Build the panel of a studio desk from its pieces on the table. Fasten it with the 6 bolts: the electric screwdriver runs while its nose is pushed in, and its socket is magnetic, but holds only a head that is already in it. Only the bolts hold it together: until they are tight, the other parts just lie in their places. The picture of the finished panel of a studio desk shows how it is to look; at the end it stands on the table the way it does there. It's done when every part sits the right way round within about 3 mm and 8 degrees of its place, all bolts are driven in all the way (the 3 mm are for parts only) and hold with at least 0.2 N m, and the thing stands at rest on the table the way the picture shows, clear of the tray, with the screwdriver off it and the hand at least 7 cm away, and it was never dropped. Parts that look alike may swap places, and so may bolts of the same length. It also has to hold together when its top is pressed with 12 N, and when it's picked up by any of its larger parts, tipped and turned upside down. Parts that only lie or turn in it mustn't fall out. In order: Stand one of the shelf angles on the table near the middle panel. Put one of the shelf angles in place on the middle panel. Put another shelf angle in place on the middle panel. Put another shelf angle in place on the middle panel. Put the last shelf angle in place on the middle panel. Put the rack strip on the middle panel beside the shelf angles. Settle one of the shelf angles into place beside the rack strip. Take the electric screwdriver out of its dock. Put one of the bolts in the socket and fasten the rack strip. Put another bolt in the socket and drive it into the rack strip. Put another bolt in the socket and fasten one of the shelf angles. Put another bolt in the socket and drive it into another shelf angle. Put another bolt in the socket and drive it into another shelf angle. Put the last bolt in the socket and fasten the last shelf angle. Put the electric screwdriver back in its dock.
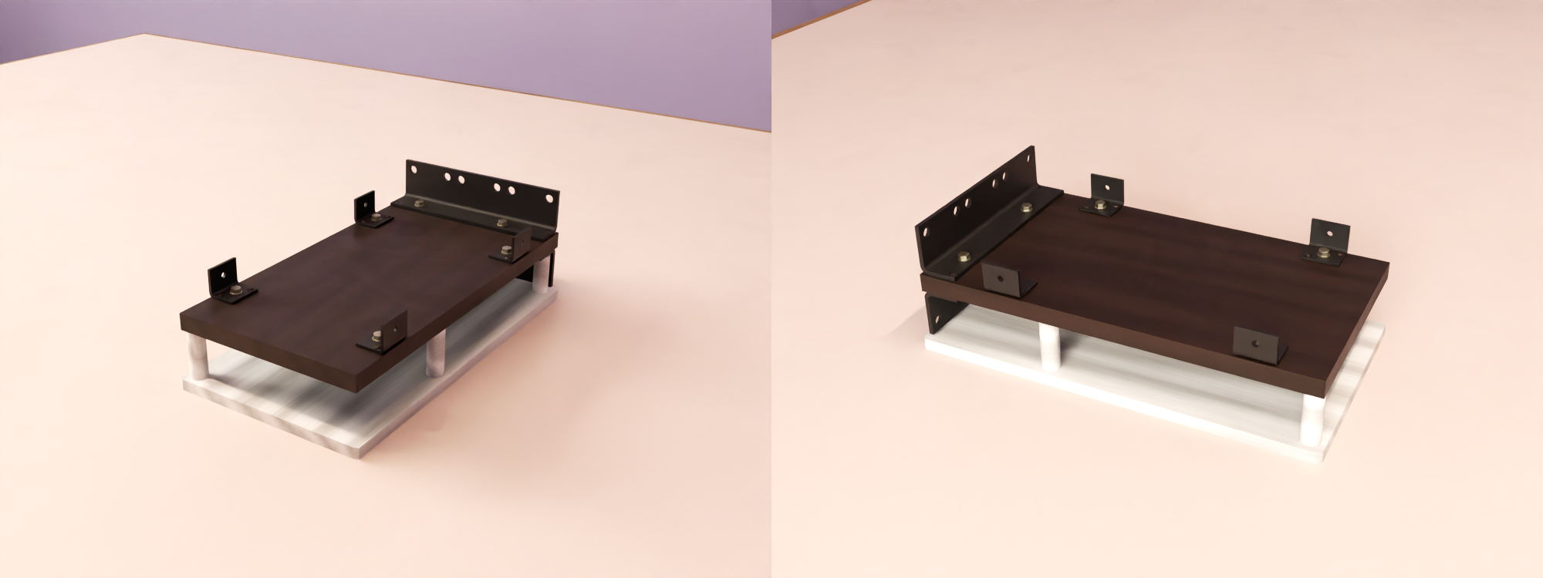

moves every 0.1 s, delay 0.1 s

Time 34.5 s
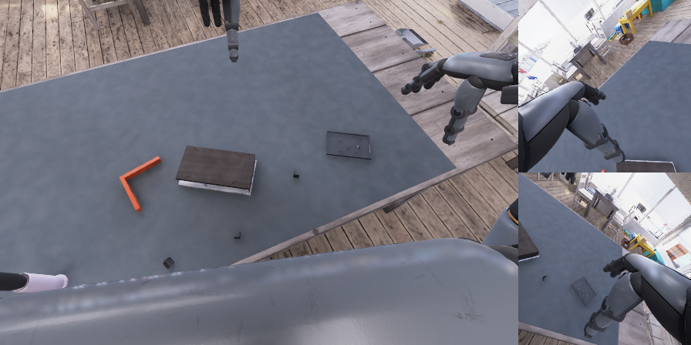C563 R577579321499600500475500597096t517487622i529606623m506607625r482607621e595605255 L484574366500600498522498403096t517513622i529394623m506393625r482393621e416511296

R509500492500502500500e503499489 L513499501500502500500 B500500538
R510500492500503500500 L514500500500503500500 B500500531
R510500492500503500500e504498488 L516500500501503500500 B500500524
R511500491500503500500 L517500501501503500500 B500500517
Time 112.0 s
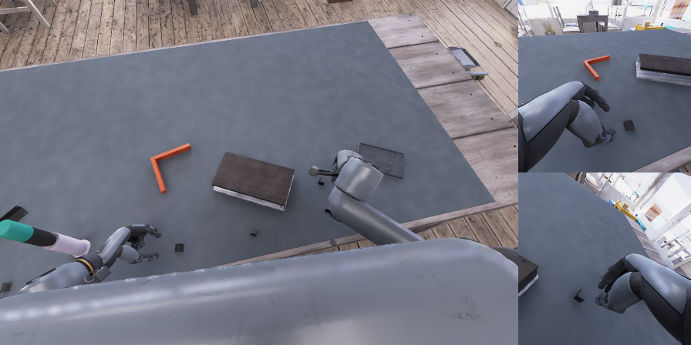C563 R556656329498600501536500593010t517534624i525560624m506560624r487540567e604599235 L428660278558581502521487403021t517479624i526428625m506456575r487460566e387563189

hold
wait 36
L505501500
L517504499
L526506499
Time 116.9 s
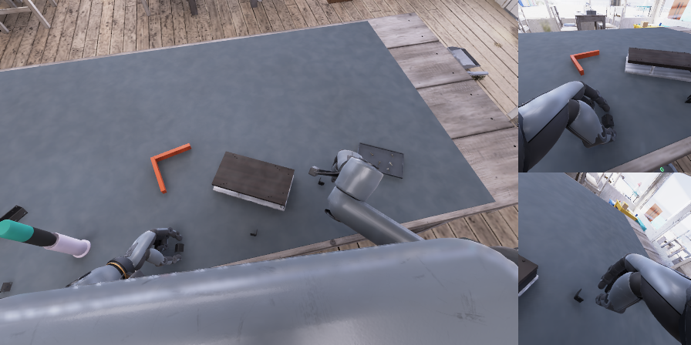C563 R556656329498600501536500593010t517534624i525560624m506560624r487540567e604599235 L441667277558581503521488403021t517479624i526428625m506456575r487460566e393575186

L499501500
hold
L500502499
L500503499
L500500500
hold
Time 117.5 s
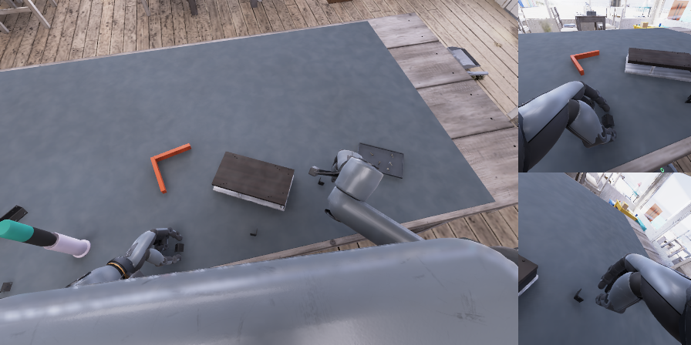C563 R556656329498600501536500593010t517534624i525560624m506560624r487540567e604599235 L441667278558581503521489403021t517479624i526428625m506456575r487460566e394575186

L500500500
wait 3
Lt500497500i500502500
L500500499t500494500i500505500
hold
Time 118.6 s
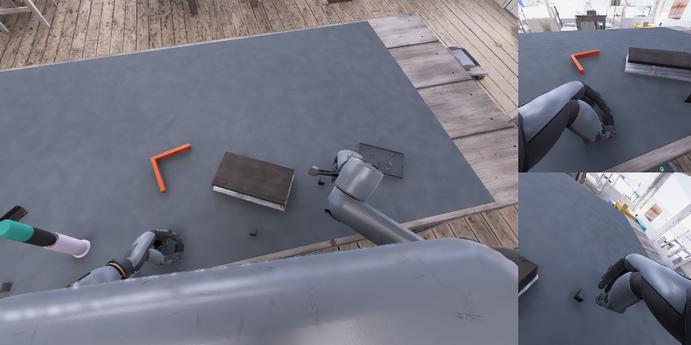C563 R556656329498600501536500593010t517534624i525560624m506560624r487540567e604599235 L441667277558581503521488403010t517472624i525436625m506456575r487460566e394574186

Lt499500500i500502500
Lt500496498i500505498m500500499
Lt500493498i499507497m500500497r500500497
Li500506498
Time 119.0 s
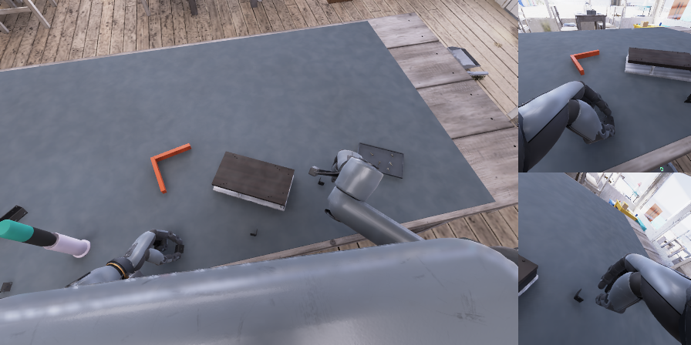C563 R556656329498600501536500593010t517534624i525560624m506560624r487540567e604599235 L441667277558581503521488403008t517472624i525439625m506456574r487460566e393574186

L501499500500500503500t501492499m500500497r500500497
L501495500499500510500m500500497r500500497
L502492500499500515500i499506498m500500497r500500497
L503492501499500517500m500500497r500500497
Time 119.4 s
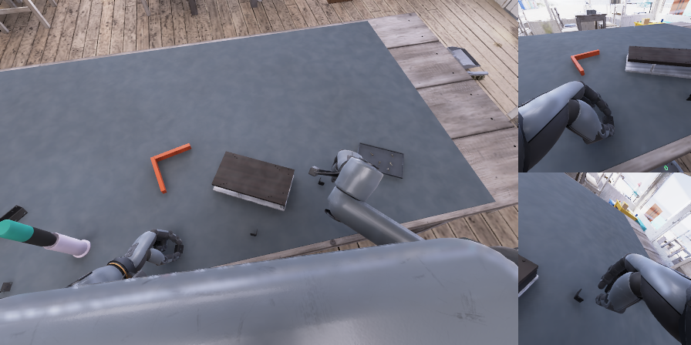C563 R556656329498600501536500593010t517534624i525560624m506560624r487540567e604599235 L441666277550587502522489403007t517471624i525438625m506456570r487460562e395574185

L504494501499500518500m500500497
L503496500500501518500m500500497r500499498
L503497500500501517500
L503498500499500517500r500499499e509514502
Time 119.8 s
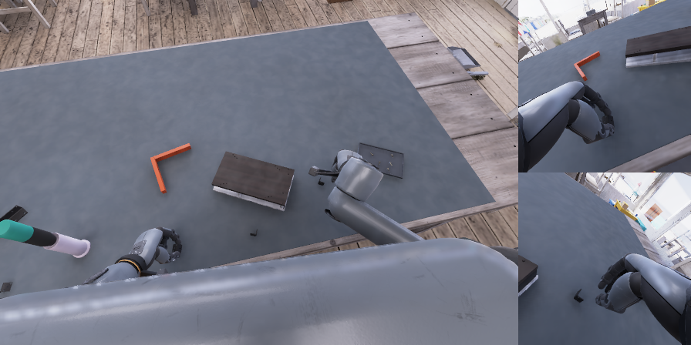C563 R556656329498600501536500593010t517534624i525560624m506560624r487540567e604599235 L441663277525597501523495403007t516471624i525438625m506456566r487459559e399578183

L503499500499500518500m500499499r500499499
L503499500499500518500
L504500500499500517500t502493498
L504500500499500517500
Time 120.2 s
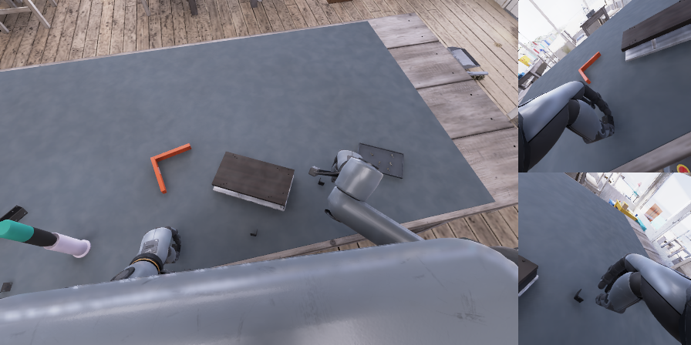C563 R556656329498600501536500593010t517534624i525560624m506560624r487540567e604599235 L442663277502600500524500403007t516471624i525438625m506455565r487458558e403584184

L503500500500500517500
L504501500500500517500e515519507
L504502500499500518500
L503502501499500518500
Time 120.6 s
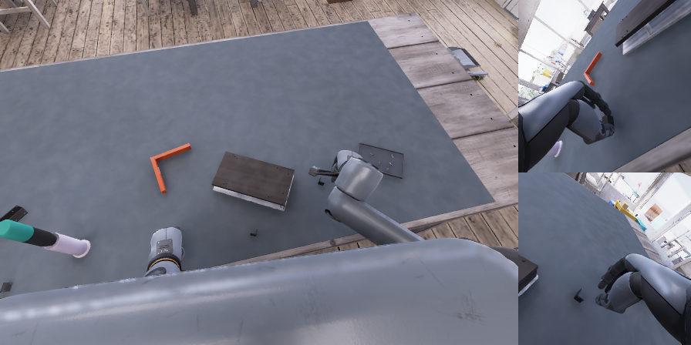C563 R556656329498600501536500593010t517534624i525560624m506560624r487540567e604599235 L443662277472596499524506403007t517471623i525438625m506455565r487458558e411594187

L504502500499500517500
L503502500499500517500
L503502500499500517500
L503503500499500518500
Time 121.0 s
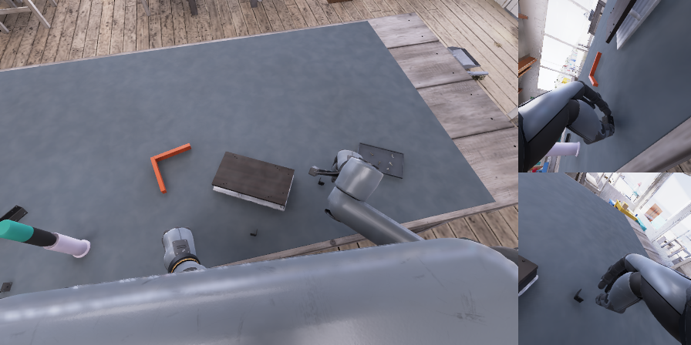C563 R556656329498600501536500593010t517534624i525560624m506560624r487540567e604599235 L444662277448585498521511403007t517471623i525438625m506455565r487458558e419602190

L503503500499500517500
L503503500499500516500
L502502500499500512500
L501501500500500506500
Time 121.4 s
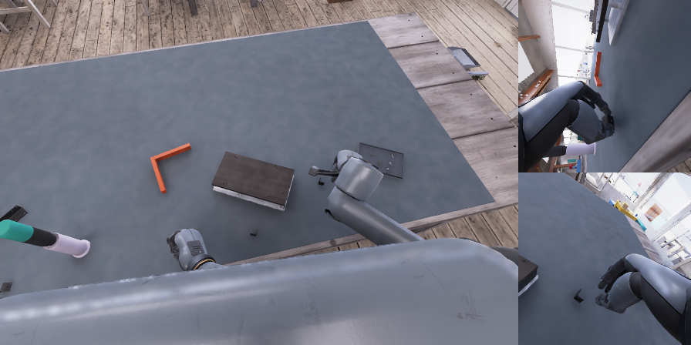C563 R556656329498600501536500593010t517534624i525560624m506560624r487540567e604599235 L445663277428570498518515403007t517471623i525438625m506455565r487458558e425607195

hold
hold
hold
Lt501495499i499505499
Lt500499500i500501500
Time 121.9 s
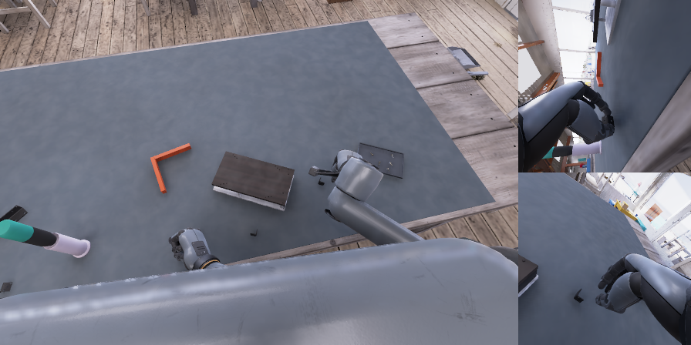C563 R556656329498600501536500593010t517534624i525560624m506560624r487540567e604599235 L445663277426567498517516403007t517471623i525438625m506455565r487458558e425607195

Lt500501500i500499500
Lt500502500i500499500
Lt500502500i500498500
Lt500502500i500498500
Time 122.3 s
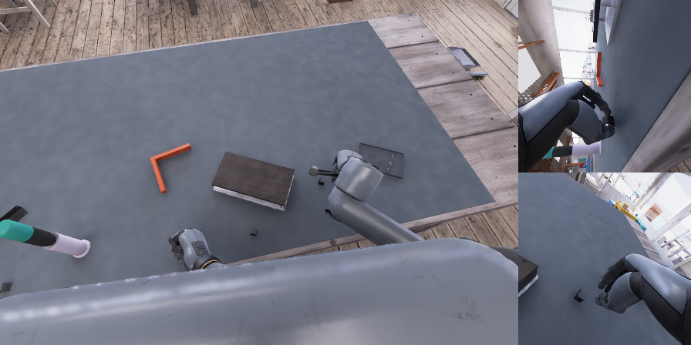C563 R556656329498600501536500593010t517534624i525560624m506560624r487540567e604599235 L445663277426567498517516403010t517473624i525436625m506455565r487458558e425607195

Lt500506500i500494500m500500502r500501502
Lt500506500i501493500m500501505r500501505
Lm500501507r500501505
Li500497500m500501507r500501505
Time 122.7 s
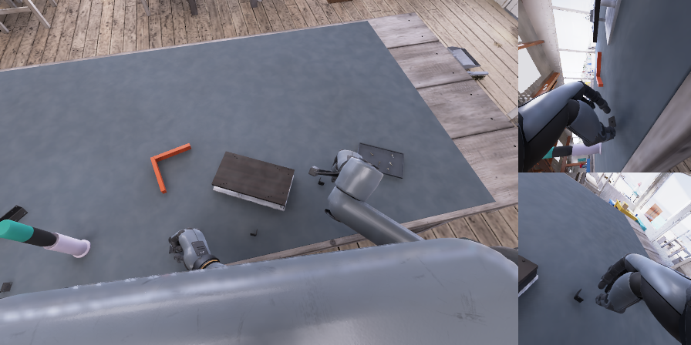C563 R556656329498600501536500593010t517534624i525560624m506560624r487540567e604599235 L445663277426567498517516403019t517478624i526430625m506456568r487459561e425607195

Lr500501504
Lr500500503
Lm500500501
hold
hold
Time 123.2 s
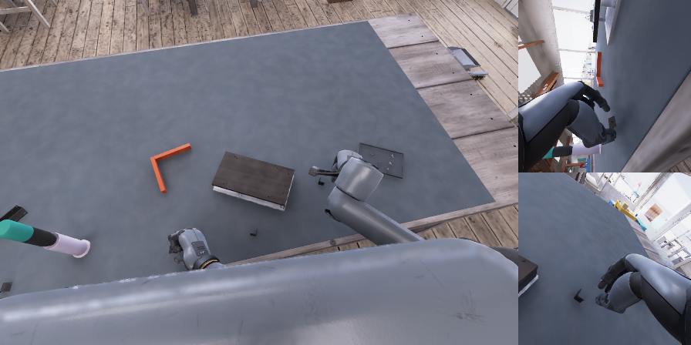C563 R556656329498600501536500593010t517534624i525560624m506560624r487540567e604599235 L445663277426567498517516403020t517479624i526428625m506457574r487460566e425607195

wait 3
L500493500
L500483501e495498499
L500479500
L500480500
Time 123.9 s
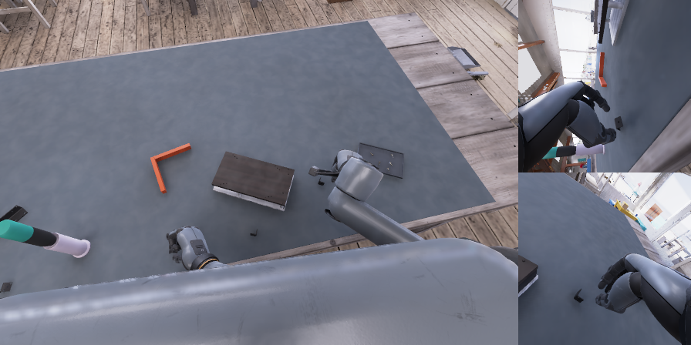C563 R556656329498600501536500593010t517534624i525560624m506560624r487540567e604599235 L445657278426568498517516403020t517479624i526428625m506457574r487460566e424606194

L500486499
L500493499
hold
hold
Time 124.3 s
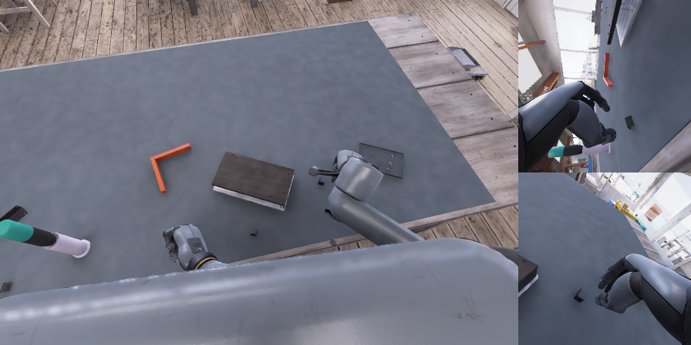C563 R556656329498600501536500593010t517534624i525560624m506560624r487540567e604599235 L445653277426568498517516403020t517479624i526428625m506457574r487460566e424605193

hold
Lt500501500i500499500m500500501
Lt500506501i501492501m500499508
Lt500518502i502482502m500492528
Lt500527500i503473500m500465545
Lt501526497i502475497m500443539
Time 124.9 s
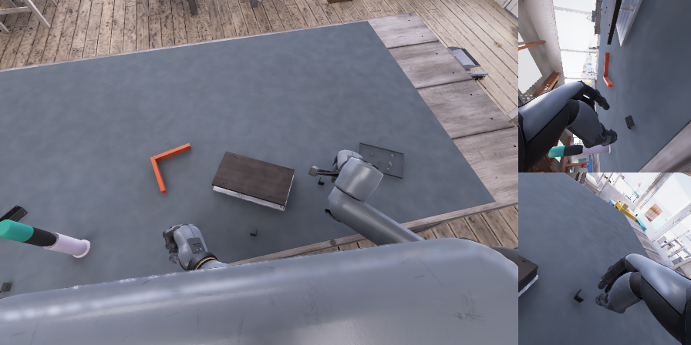C563 R556656329498600501536500593010t517534624i525560624m506560624r487540567e604599235 L445653277426567498517516403032t516486625i527419627m506456586r487460566e424605193

Lt501517496i502484496m500453521
Lm500471503
Lt500503499m500486499
hold
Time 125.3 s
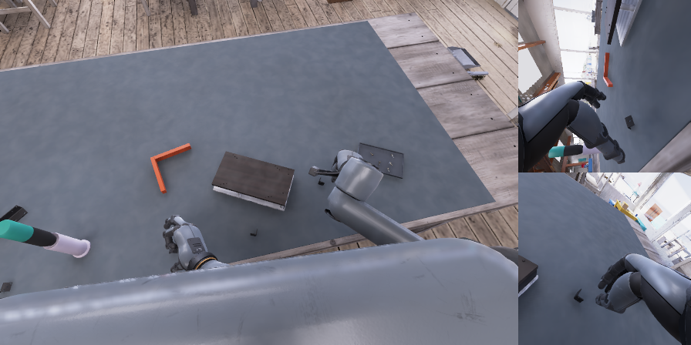C563 R556656329498600501536500593010t517534624i525560624m506560624r487540567e604599235 L445653277426567498517516403096t517512622i529395624m506399625r487460566e424605193

hold
hold
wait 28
Lt500491502i500503501m500504500
L500498500t500485502i499509501m500509501
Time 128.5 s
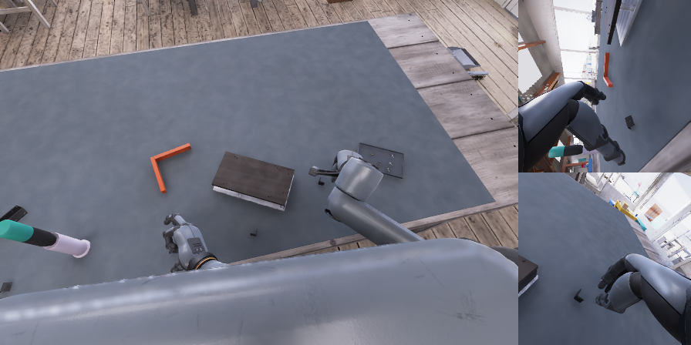C563 R556656329498600501536500593010t517534624i525560624m506560624r487540567e604599235 L445653277426567498517516403096t517511622i529396624m506394624r487460566e424605193

L500496500t500483501i499511500m500513500
Lt500488500i499511499m500512500
Lt500490500i499510500m500512500
Lt500488500i499512500m500512500
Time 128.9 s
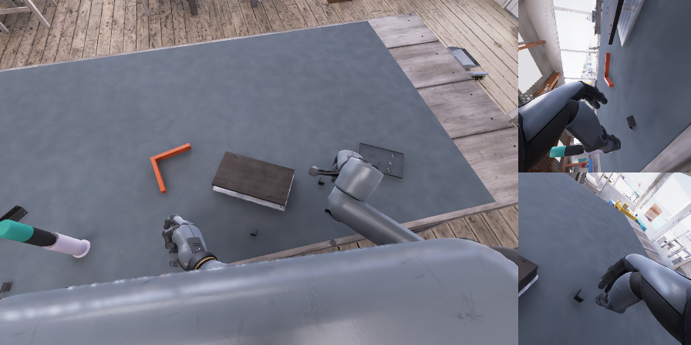C563 R556656329498600501536500593010t517534624i525560624m506560624r487540567e604599235 L445652277426567498517516403067t517493624i527410625m506409624r487460566e424605193

Lt500485500i499513500m500512500
Lt500487500i499511500m500512500
L500500500500499499500t500491500i499512500m500512500
L499500500503494495500t500492500i499512500m500512500
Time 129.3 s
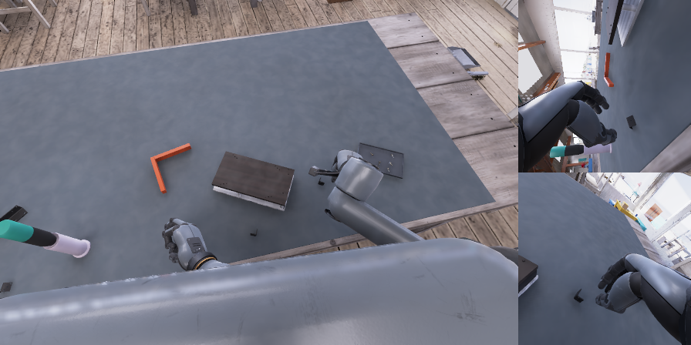C563 R556656329498600501536500593010t517534624i525560624m506560624r487540567e604599235 L445652277427568497518516403036t517478624i526425625m506424625r487460566e424605193

L498499498507486488500t500491500i499512500m500512500e508500497
L497499496510477481500t500491500m500512500
L497499495513469477500t500497499i500502499m500502499e519501493
L497499494516462475500t500494498i500505499m500503499r500500497e521501493
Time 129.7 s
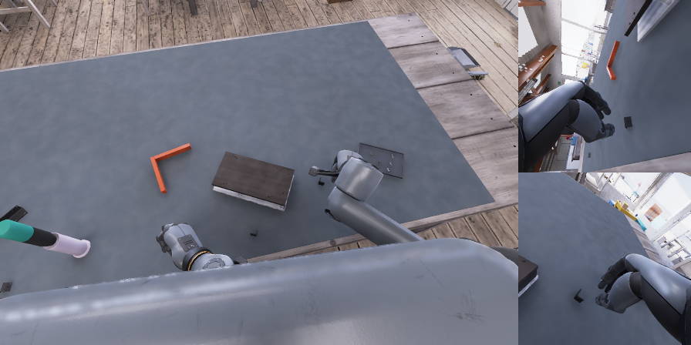C563 R556656329498600501536500593010t517534624i525560624m506560624r487540567e604599235 L445653275449585488553519417015t517469624i525437625m506438625r487460566e430605190

L496498493518458475500t500494498i500505499m500502499e524499492
L495497491517456477500r500500497e525498491
L495496490515458481500r500500497e523498493
L495496491512463486500m500501500r500500497e520498495
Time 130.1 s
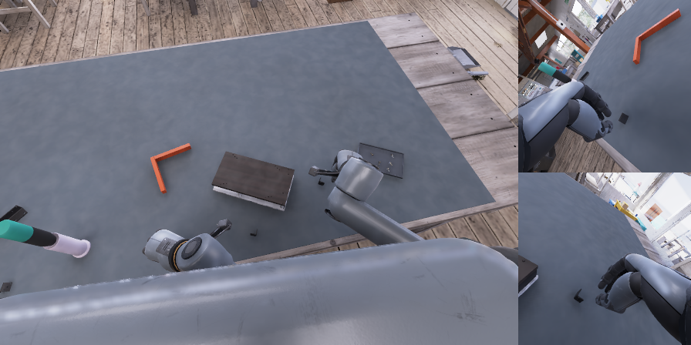C563 R556656329498600501536500593010t517534624i525560624m506560624r487540567e604599235 L445653271490599492596507471006t517463622i525442624m506439624r487459563e440604187

L496497493509471490500r500500497e516498497
L498498495506481494500i500501500m500501500r500500497
L499499498502491497500t500499500r500499498
hold
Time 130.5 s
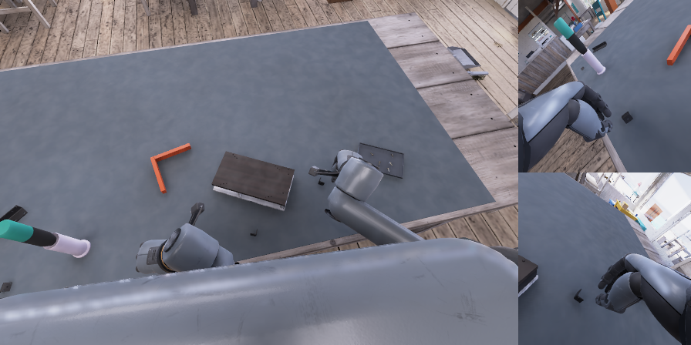C563 R556656329498600501536500593010t517534624i525560624m506560624r487540567e604599235 L444652269503600501600497503005t517463622i524442624m506440624r487459559e445603185

Li500501500m500501500r500499499
Lt500499500r500499499
hold
L500501500t499505502i500497501m500499501r500501506
L500507500e496501501
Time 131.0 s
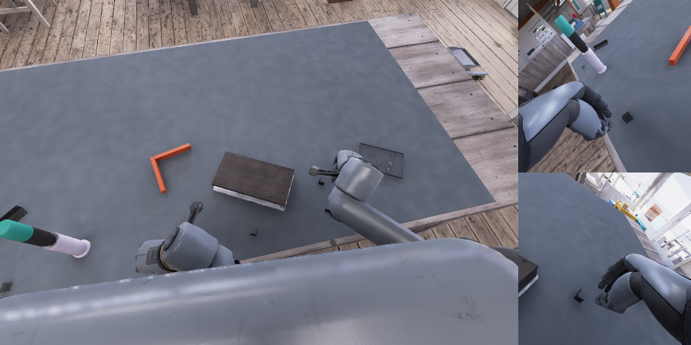C563 R556656329498600501536500593010t517534624i525560624m506560624r487540567e604599235 L444652269503600500600497502004t517462622i524443624m506441624r487458559e445603185

L499512501
L499510501r500501504
hold
hold
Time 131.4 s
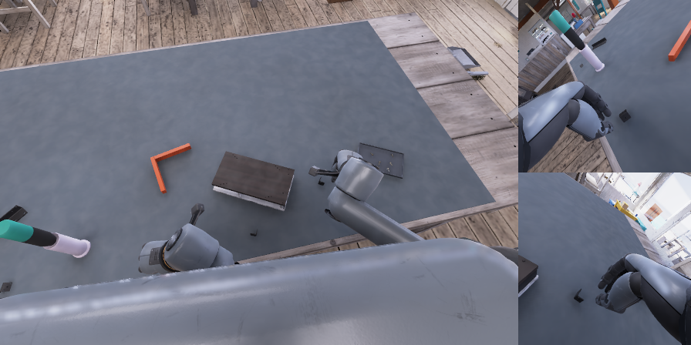C563 R556656329498600501536500593010t517534624i525560624m506560624r487540567e604599235 L444656270503600500600497502010t516467624i525440625m506440624r487460566e445604186

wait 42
Li500498500
Lt500508502i501489503m500505495
Lt500522502i502479503m500515480
Lt500535501i503466501m500516464
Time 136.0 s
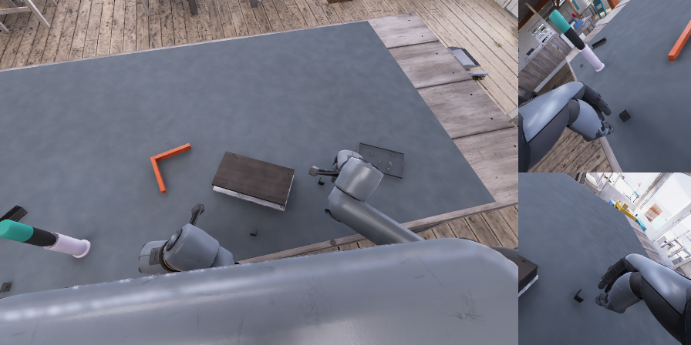C563 R556656329498600501536500593010t517534624i525560624m506560624r487540567e604599235 L444656270503600500600497502020t516475625i526429627m506447617r487460566e444604186

Lt501538496i503472498m500507461
Li502480497m500502474
Li501488497
Lt500504499m500500495
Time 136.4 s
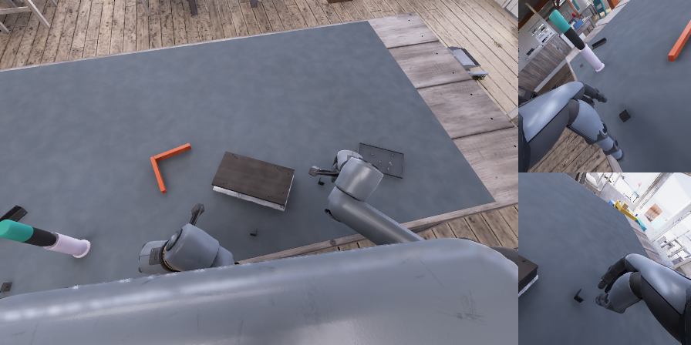C563 R556656329498600501536500593010t517534624i525560624m506560624r487540567e604599235 L444656270503600500600497502067t517511622i529398625m506457578r487460566e444604186

Lt499502500
Lt500501500
hold
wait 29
L498501499500503499500t500495501i500504501
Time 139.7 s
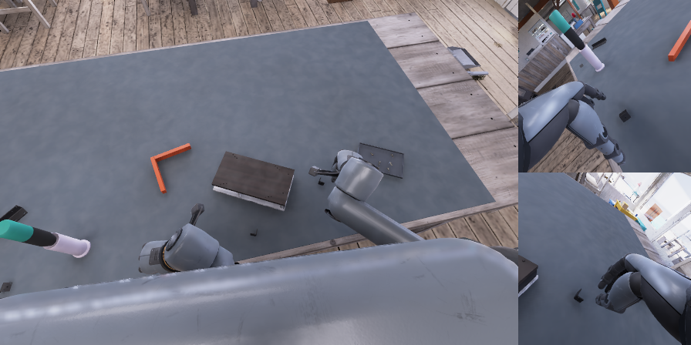C563 R556656329498600501536500593010t517534624i525560624m506560624r487540567e604599235 L444656270503600500600497502071t517513622i529395624m506456575r487460566e444604186

L494504499499511494500t500490502i499510501
L489506499498518490500t500486502i499511501
L486507499498523487500i499512500
L486506499500524486500t500493500i499511500e460477485
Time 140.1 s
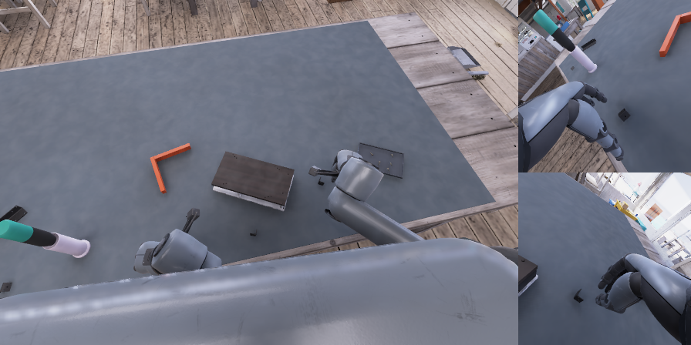C563 R556656329498600501536500593010t517534624i525560624m506560624r487540567e604599235 L441658269513599496598487483055t517502624i528406625m506456575r487460566e434599181

L486504499502524486500i499511500
L486502500503524486500i499511500
L487500501506524486500t499497498i499511500
L487499501508524487500t499491500i499506500
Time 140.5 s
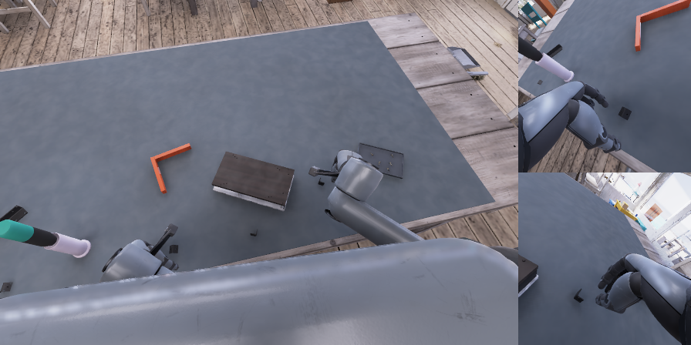C563 R556656329498600501536500593010t517534624i525560624m506560624r487540567e604599235 L435660269531595491580469449042t517497624i527420625m506456575r487460566e417586176

L488497502511523487500t500489500i500506500
L488496504513522487500t500490500
L488494505516520488500t500492500e464459506
L488493507518519489500t500501500i500503500
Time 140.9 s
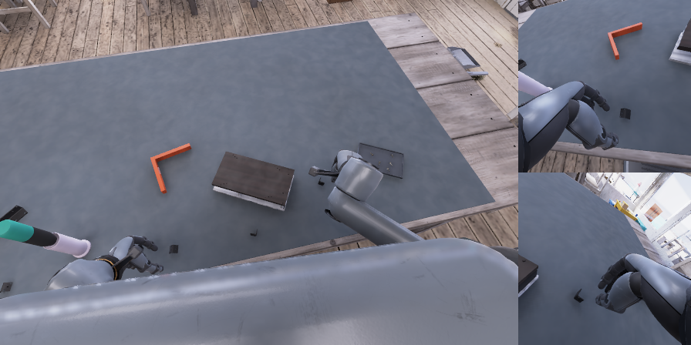C563 R556656329498600501536500593010t517534624i525560624m506560624r487540567e604599235 L429658271546588493551467420027t517485624i526428625m506456575r487460566e400569176

L488493510520517490500t500498500i499506499m500501498r500499498
L489497510518514492500t500496499i499506498m500500497r500500497
L493507506511508495500m500500497r500500497
L497513502505503498500t500497500i500495501m500500501r500500502
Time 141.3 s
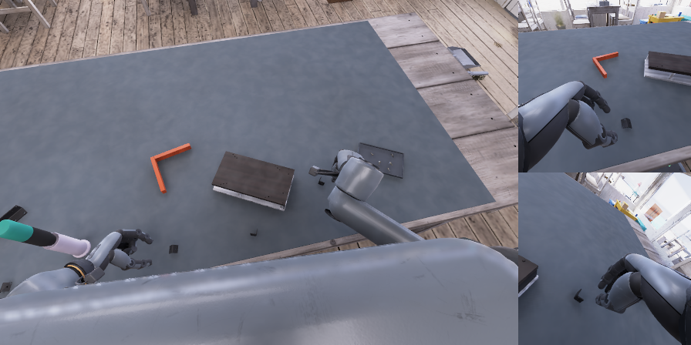C563 R556656329498600501536500593010t517534624i525560624m506560624r487540567e604599235 L425657275557582503526486405020t517482623i525434624m506456573r487460564e391560183

L499509500
hold
Lm500500501
hold
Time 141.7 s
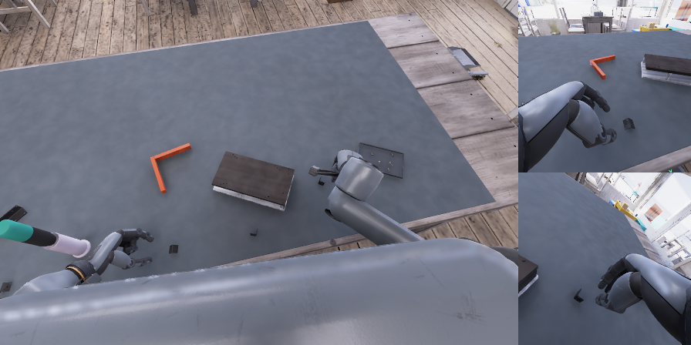C563 R556656329498600501536500593010t517534624i525560624m506560624r487540567e604599235 L424660275558581505525488404021t517480624i526428625m506456575r487460567e391562183

hold
hold
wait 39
L508501500
L521504501501501500500
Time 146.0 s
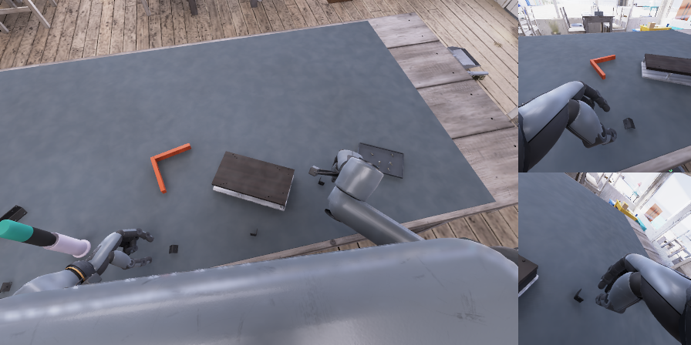C563 R556656329498600501536500593010t517534624i525560624m506560624r487540567e604599235 L426660275558581505525488404021t517480624i526428625m506456575r487460567e392563182

L528506502
L529508502500501500500
L521511502
L509513502
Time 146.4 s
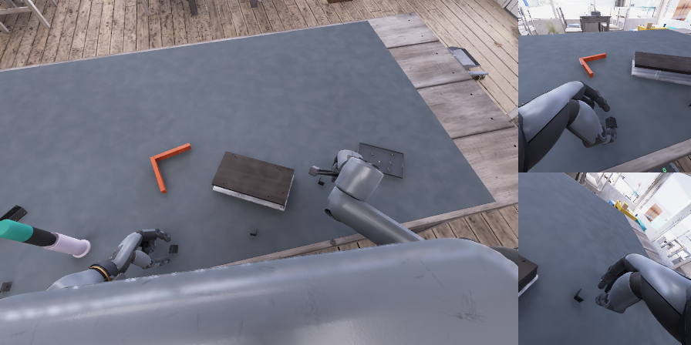C563 R556656329498600501536500593010t517534624i525560624m506560624r487540567e604599235 L437664276558581504524488404021t517480624i526428625m506456575r487460567e398573180

L501511501
hold
hold
hold
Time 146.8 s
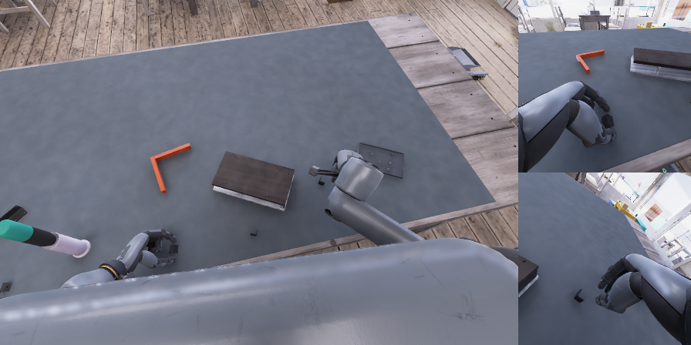C563 R556656329498600501536500593010t517534624i525560624m506560624r487540567e604599235 L437667276558581504524488404021t517480624i526428625m506456575r487460567e399575180

hold
hold
L500502500
hold
L500502500
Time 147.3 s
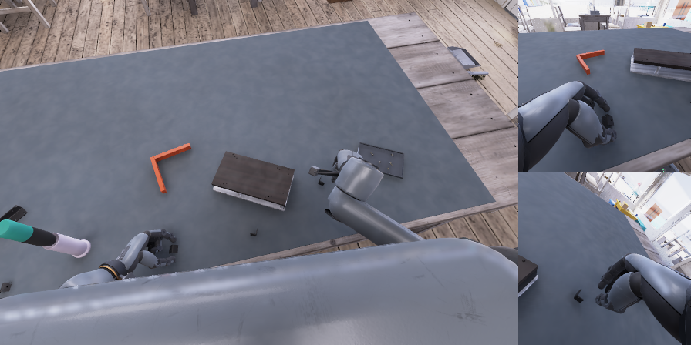C563 R556656329498600501536500593010t517534624i525560624m506560624r487540567e604599235 L437667276558581504524488404021t517480624i526428625m506456575r487460567e399575181

L500502500
L500500500
Li500499500
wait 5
Lt500494500i500505500
hold
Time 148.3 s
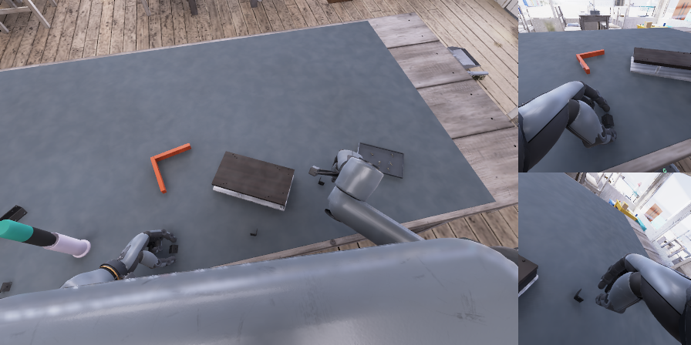C563 R556656329498600501536500593010t517534624i525560624m506560624r487540567e604599235 L437667276558581504524488404021t517480624i526428625m506456575r487460567e399575181

Li500505500
Lt500495500i500506500
Lt500495500i500505500
Li500506500
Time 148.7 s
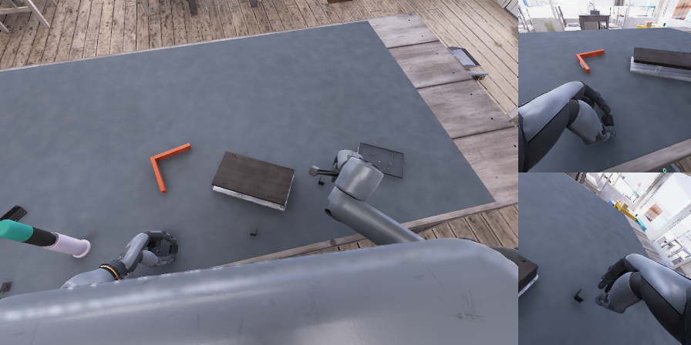C563 R556656329498600501536500593010t517534624i525560624m506560624r487540567e604599235 L437667276558581504524488404011t517474624i525435625m506456575r487460567e399575181

Lt499495500i499506500
Lt500497499i500502499
Lt500493498i500505498m500500498r500500499
Lt500492497i499506497m500500497r500500497
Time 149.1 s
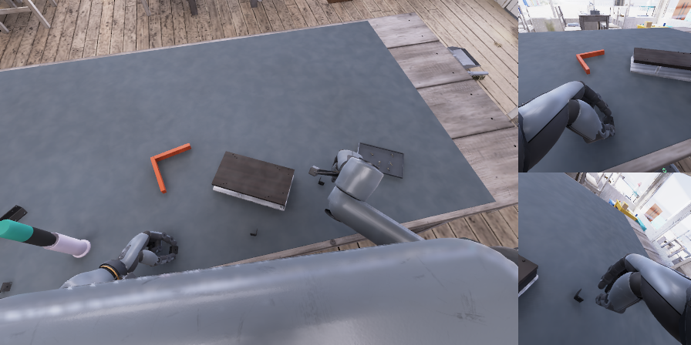C563 R556656329498600501536500593010t517534624i525560624m506560624r487540567e604599235 L437667276558581504524488404008t517472624i525438625m506456575r487460567e399575181

L500500500500500501500t500492498i499507498m500500497
L501496500500501508500m500500497r500500497
L503492501499501514500m500500497r500500497
L503492501499500517500t502493499m500500497r500500497
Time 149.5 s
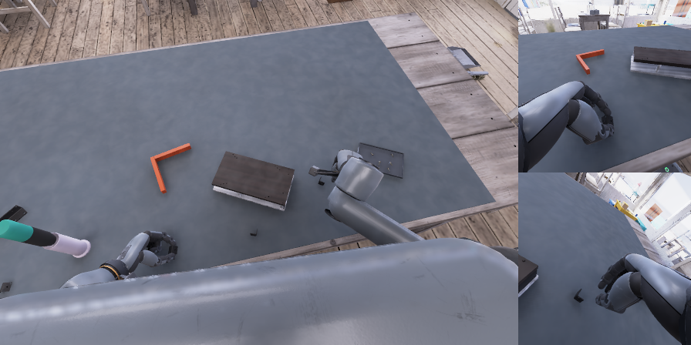C563 R556656329498600501536500593010t517534624i525560624m506560624r487540567e604599235 L437666276551586503524489403007t516471623i525438625m506456571r487459563e404577177

L503495500499500518500m500500497r500500497
L503497500499500518500m500500497r500500497
L503497501499500517500m500500497r500499498
L503498500499500517500m500499498
